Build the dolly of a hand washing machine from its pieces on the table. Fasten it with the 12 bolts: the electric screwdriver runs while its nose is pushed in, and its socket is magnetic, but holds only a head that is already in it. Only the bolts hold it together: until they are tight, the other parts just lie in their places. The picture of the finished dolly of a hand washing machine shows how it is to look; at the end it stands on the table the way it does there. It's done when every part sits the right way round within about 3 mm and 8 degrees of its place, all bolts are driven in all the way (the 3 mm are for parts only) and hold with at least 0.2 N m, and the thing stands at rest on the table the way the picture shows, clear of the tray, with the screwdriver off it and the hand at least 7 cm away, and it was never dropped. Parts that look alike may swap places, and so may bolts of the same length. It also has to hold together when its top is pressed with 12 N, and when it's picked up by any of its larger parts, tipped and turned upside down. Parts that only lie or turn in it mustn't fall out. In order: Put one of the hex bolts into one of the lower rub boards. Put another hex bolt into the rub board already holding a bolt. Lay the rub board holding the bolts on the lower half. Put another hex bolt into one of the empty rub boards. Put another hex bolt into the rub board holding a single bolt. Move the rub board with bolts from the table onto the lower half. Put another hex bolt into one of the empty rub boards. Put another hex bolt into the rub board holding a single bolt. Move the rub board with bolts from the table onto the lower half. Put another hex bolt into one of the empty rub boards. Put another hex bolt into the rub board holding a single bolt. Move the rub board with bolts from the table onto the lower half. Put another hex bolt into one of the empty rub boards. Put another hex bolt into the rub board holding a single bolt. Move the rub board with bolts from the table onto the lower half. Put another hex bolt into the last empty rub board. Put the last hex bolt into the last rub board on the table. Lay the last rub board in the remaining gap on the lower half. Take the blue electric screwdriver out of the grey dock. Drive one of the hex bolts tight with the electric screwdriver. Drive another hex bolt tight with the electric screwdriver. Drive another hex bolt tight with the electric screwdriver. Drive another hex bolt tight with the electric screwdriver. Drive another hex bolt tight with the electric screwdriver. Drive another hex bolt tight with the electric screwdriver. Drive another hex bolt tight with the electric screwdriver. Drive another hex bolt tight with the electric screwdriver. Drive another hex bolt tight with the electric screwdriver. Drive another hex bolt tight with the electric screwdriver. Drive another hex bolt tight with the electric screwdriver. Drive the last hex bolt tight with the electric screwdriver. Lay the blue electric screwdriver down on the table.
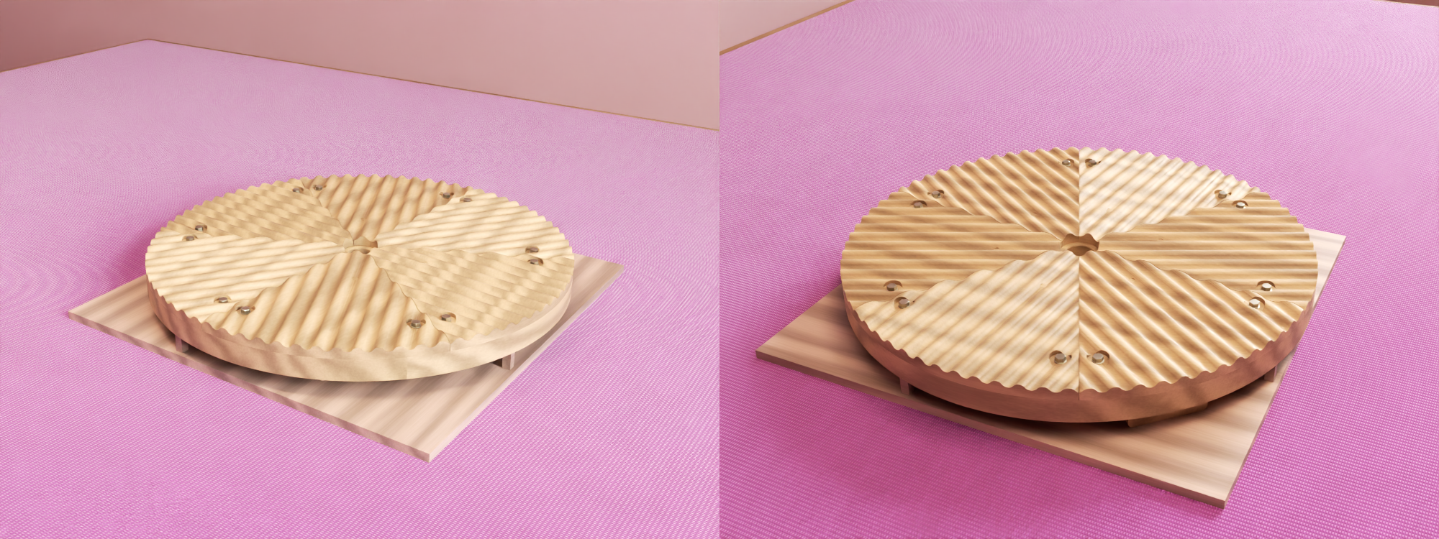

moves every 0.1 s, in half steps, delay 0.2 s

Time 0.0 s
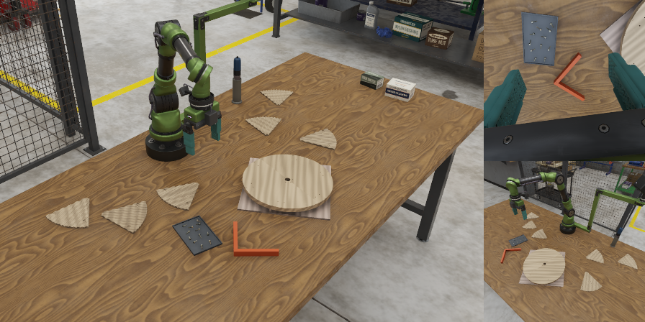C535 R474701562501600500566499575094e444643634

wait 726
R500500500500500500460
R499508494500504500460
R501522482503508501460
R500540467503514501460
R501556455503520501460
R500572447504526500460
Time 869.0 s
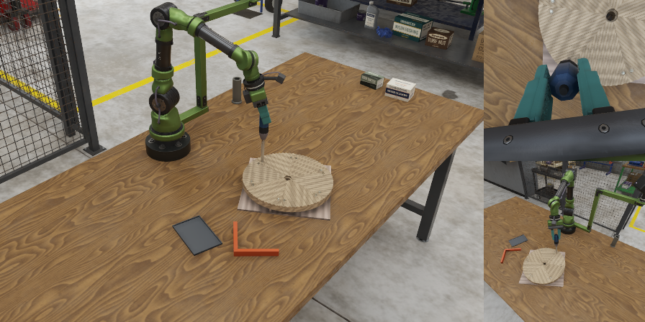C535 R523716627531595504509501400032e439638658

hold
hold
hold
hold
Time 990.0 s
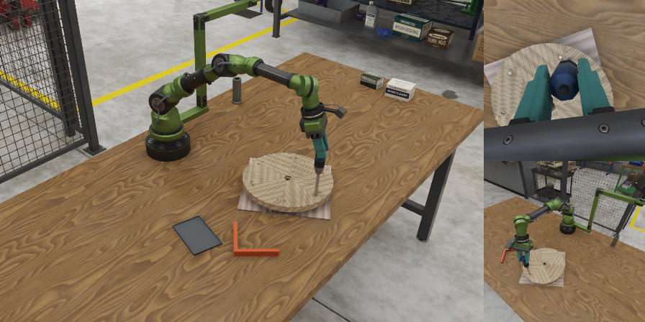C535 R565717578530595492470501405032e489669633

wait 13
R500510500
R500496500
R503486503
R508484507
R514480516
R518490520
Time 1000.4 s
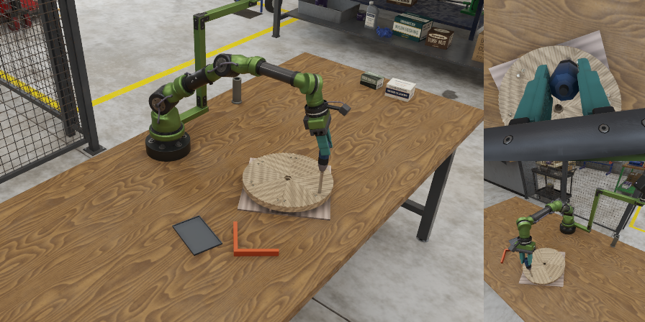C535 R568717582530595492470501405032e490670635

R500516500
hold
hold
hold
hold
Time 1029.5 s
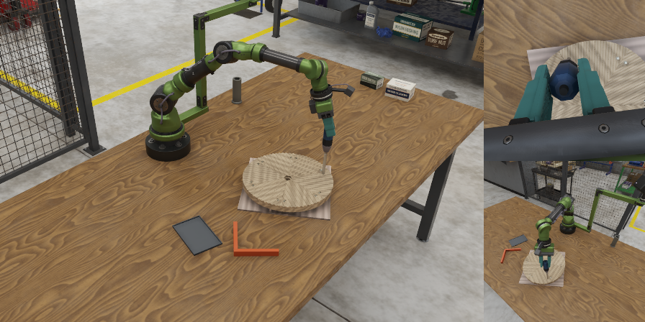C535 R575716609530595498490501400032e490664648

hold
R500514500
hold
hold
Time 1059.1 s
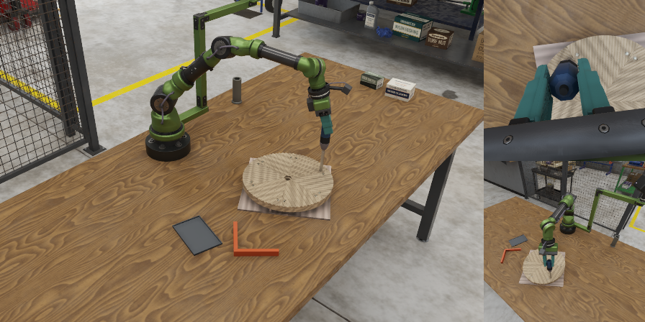C535 R574717614530595498490501400032e488661651

R496476511499496503500
R485468534498488510500
R471466562499480516500
R463482581496476520500
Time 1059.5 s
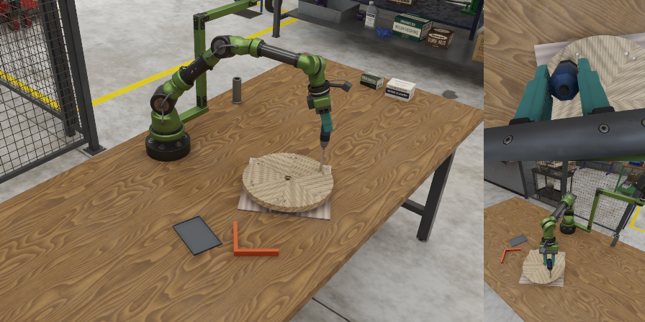C535 R572713617527596498494500400031e487660652

R456494595495472522500
R453500599495472522500
R452504597495472522500
R450508596495472522500
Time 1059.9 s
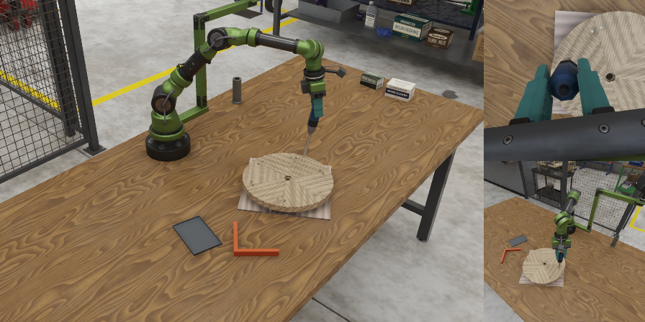C535 R564711636513599499514497401032e483656661

R447510595495472522500
R446512593493470523500e479488527
R446516593493470523500e484490512
R444520590493472523500e486492504
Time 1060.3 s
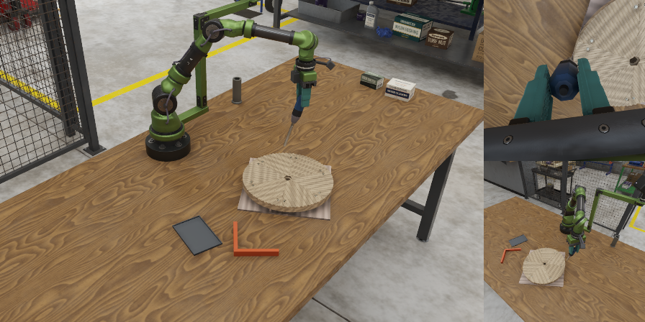C535 R553714656497600495535496406032e477652669

R446526584493472523500e492496506
R449536576492472521500e502502508
R456544562493476519500
R470550540494482516500e518512501
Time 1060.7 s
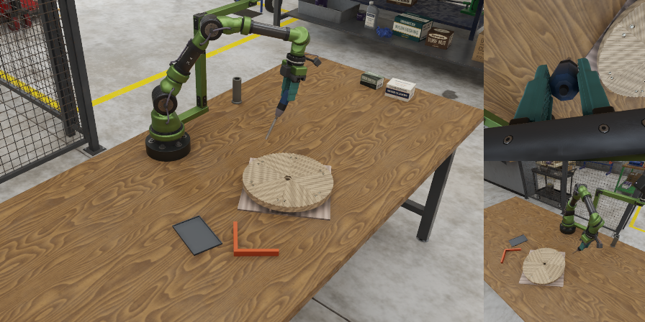C535 R541720674483598487554498416032e476651670

R485550520496488511500
R495540504498494505500
R499528503
R500522500
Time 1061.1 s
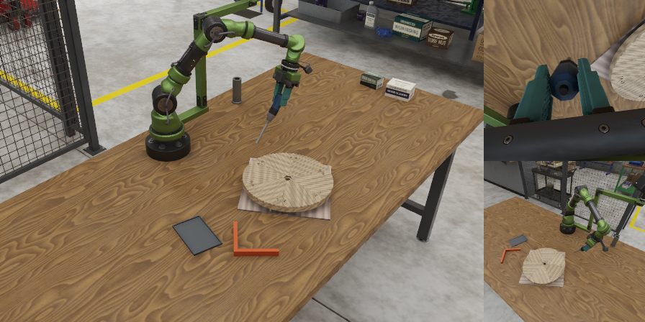C535 R537730680477596482562501422032e479653671

R500516500
hold
R500500500
hold
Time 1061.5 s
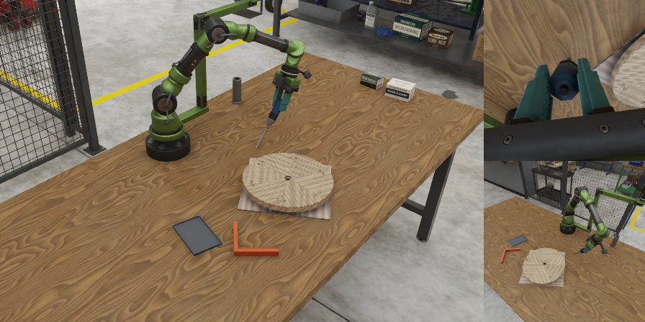C535 R537734680477596482563501422032e480654671

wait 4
R508506507502500499500
R518518516503500497500
R531532525506500493500
R540540530512500488500
R541546532512500483500
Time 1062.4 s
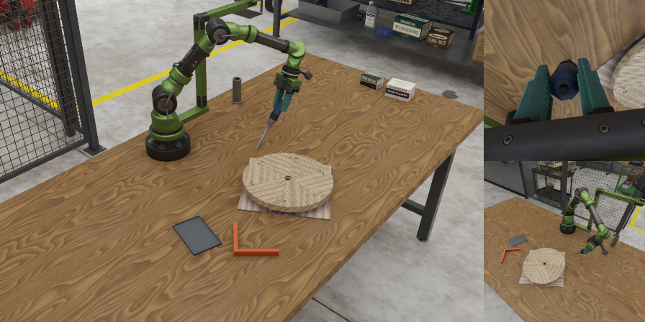C535 R540736682477596483562501422031e483657672

R540548530510500484500
R493492494499500503500
hold
hold
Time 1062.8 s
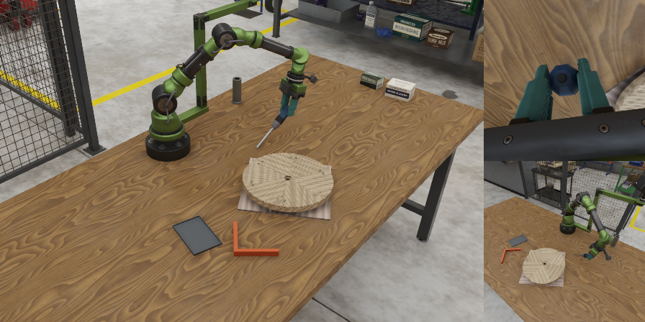C535 R547745688484598488563501422031e486660673

hold
hold
R500496500498500501500
hold
R500498500
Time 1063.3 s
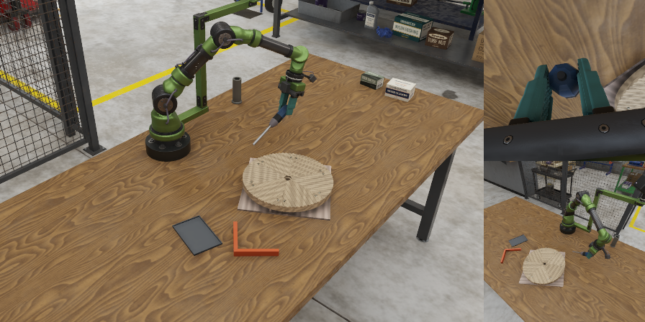C535 R544741685481597487562501422032e485659673

R508506503502500499500
R516514510504500494500
R524526518505500491500
R526536523507500490500
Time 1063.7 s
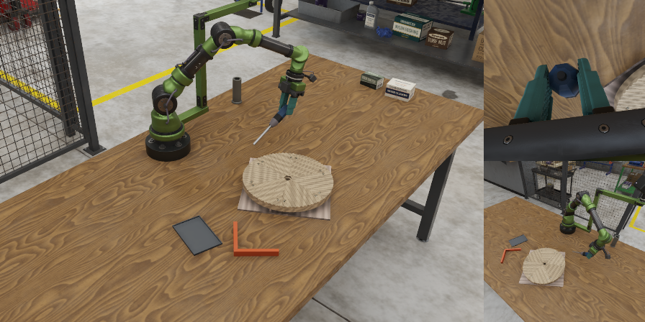C535 R546742686482598487562501422032e486660673

R529544524507500492500
R530552526510500489500
R525554521511500486500
R521554517513500485500
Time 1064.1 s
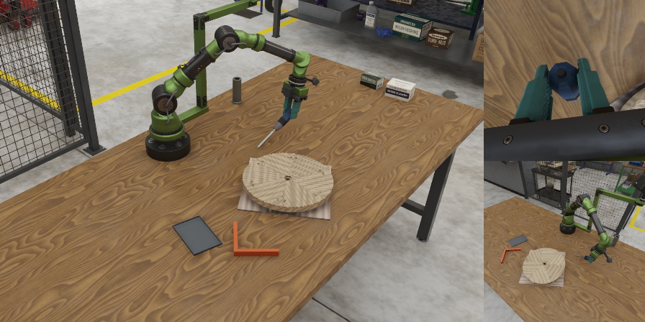C535 R551750691487599491562501422031e490665674

R517548512509500487500
R510536508508500490500
R508524507
R506516504506500495500
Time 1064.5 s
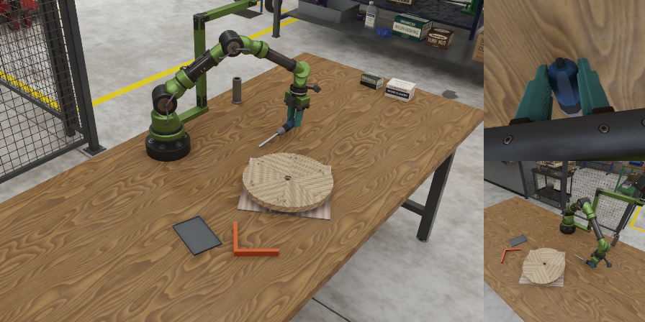C535 R555761694495600496562500422031e493668674

R505514502
R505512502504500494500
R503508503504500494500
hold
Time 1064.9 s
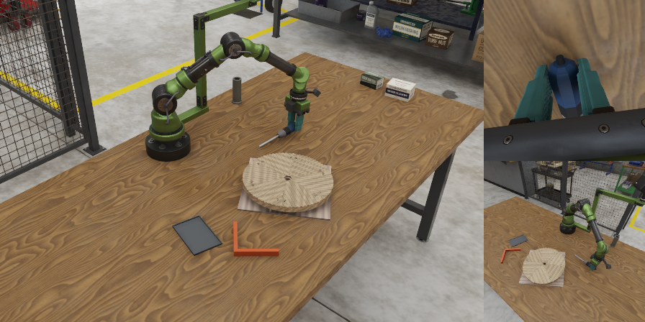C535 R556765694497600499562501422031e494669674

hold
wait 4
R501502502501500497525
hold
hold
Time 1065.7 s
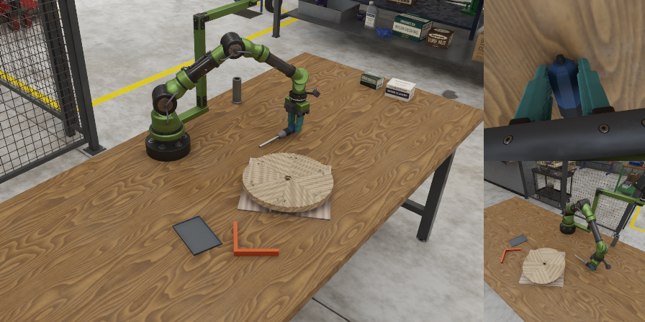C535 R556765695498600499562500422032e494668674

hold
hold
hold
hold
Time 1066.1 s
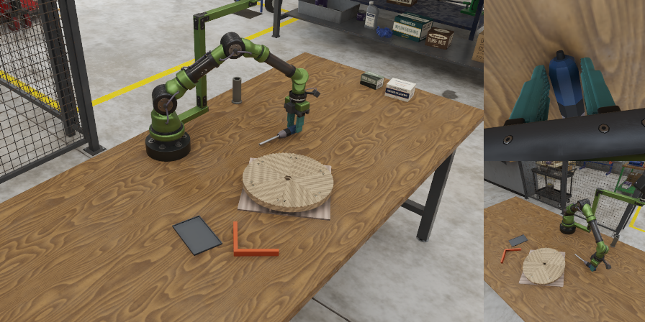C535 R556765695499600499563500422052e493668674

hold
R502494499
R502480499
R500462500
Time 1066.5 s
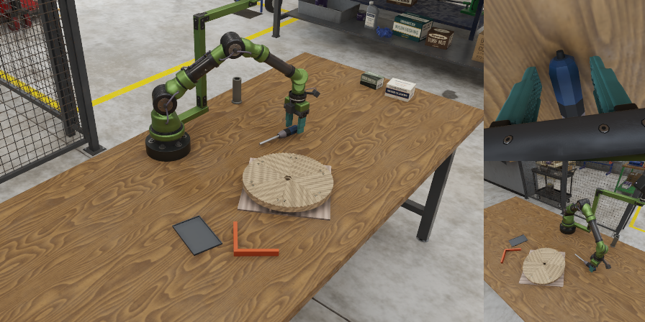C535 R556765695499600500562500422057e493668673

R499446498
R499438498
R500438500
R498448501
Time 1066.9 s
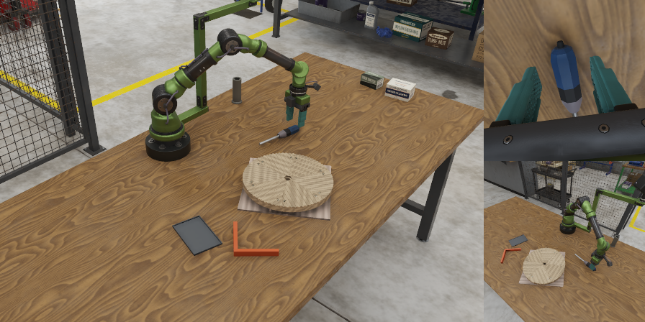C535 R556754694500600500562500422057e490664673

R500460500
R500476500
R500490500
R500498500
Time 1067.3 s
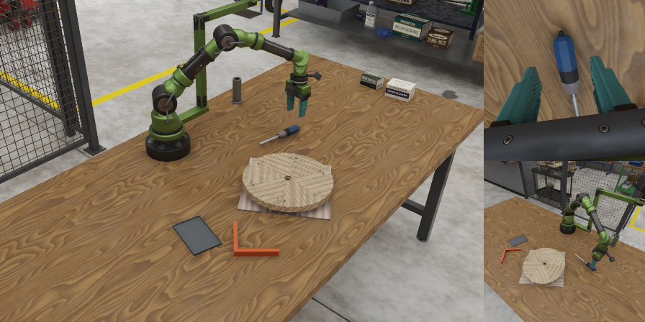C535 R556746695500600500563500422057e487661673

hold
hold
hold
hold
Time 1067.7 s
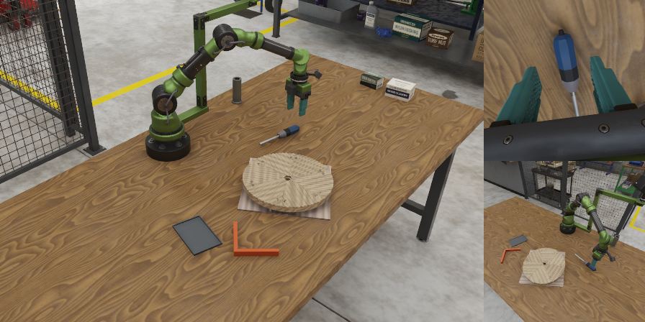C535 R556745695500600500563500422057e487661673

hold
hold
hold
hold
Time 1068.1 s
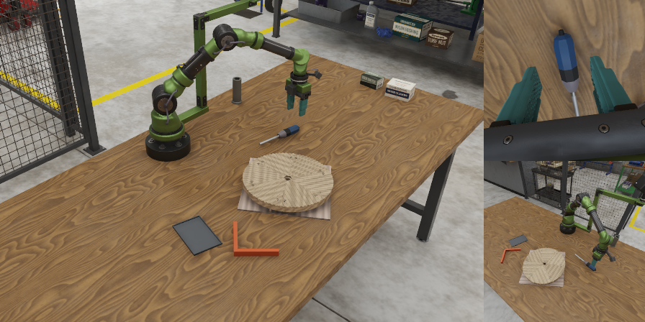C535 R556745695500600500563500422057e487661673

done
